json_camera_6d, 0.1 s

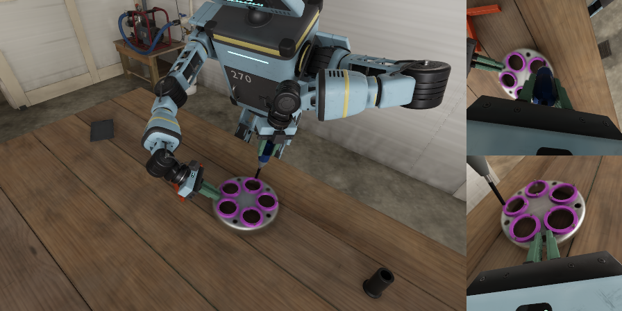R -57 129 849, 79 51 35, -10 66 -75, 10. L 107 -13 822, -18 68 72, 97 -2 25, 33. Base. Camera 713, 4 -75 -67
{"right": {"position": [-0.057, 0.129, 0.849], "rotation": [0.611, -0.555, -0.565, -0.095, 0.657, -0.748], "gripper": 0.010}, "left": {"position": [0.107, -0.013, 0.822], "rotation": [-0.183, -0.737, 0.651, 0.967, -0.016, 0.253], "gripper": 0.033}, "base": [0.000, 0.000, 0.000]}

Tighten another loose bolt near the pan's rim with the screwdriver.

{"right": {"position": [-0.058, 0.134, 0.854], "rotation": [0.622, -0.545, -0.562, -0.096, 0.660, -0.745], "gripper": 0.010}, "left": {"position": [0.126, 0.001, 0.815], "rotation": [-0.158, -0.810, 0.564, 0.943, 0.047, 0.331], "gripper": 0.000}, "base": [0.000, 0.000, 0.000]}
